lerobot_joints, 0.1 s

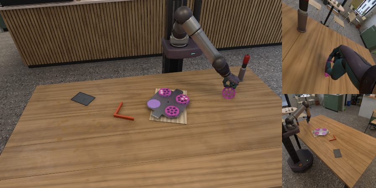R joints 14 55 43 104 4 16 -68, 463 257 63, -9 2 -100, 25 97 0, 0, tips 18 36 106, 19 55 108, 7 44 67, -10 42 59, -22 41 54. Torso joints 669. Base. Camera 1454 -401 877, -78 5 -62, 10 99 -4
{"j1.pos": 13.8, "j2.pos": 55.3, "j3.pos": 42.9, "j4.pos": 104.0, "j5.pos": 4.1, "j6.pos": 16.5, "j7.pos": -67.6, "grip.pos": 0, "thumb_x.pos": 17.5, "thumb_y.pos": 36.0, "thumb_z.pos": 105.9, "index_x.pos": 19.2, "index_y.pos": 54.8, "index_z.pos": 107.5, "middle_x.pos": 6.6, "middle_y.pos": 43.6, "middle_z.pos": 66.8, "ring_x.pos": -10.0, "ring_y.pos": 41.6, "ring_z.pos": 59.0, "little_x.pos": -21.8, "little_y.pos": 40.6, "little_z.pos": 53.9, "t1.pos": 668.8, "forward.pos": 0.0, "left.pos": 0.0, "turn_left.pos": 0.0}

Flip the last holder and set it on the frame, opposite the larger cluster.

{"j1.pos": 15.2, "j2.pos": 59.3, "j3.pos": 43.2, "j4.pos": 95.5, "j5.pos": 8.3, "j6.pos": 31.9, "j7.pos": -66.8, "grip.pos": 0, "thumb_x.pos": 17.7, "thumb_y.pos": 38.8, "thumb_z.pos": 104.6, "index_x.pos": 19.7, "index_y.pos": 52.0, "index_z.pos": 105.8, "middle_x.pos": 6.6, "middle_y.pos": 43.7, "middle_z.pos": 66.7, "ring_x.pos": -10.1, "ring_y.pos": 41.8, "ring_z.pos": 58.8, "little_x.pos": -21.0, "little_y.pos": 40.6, "little_z.pos": 54.3, "t1.pos": 669.4, "forward.pos": 0.0, "left.pos": 0.1, "turn_left.pos": 0.0}
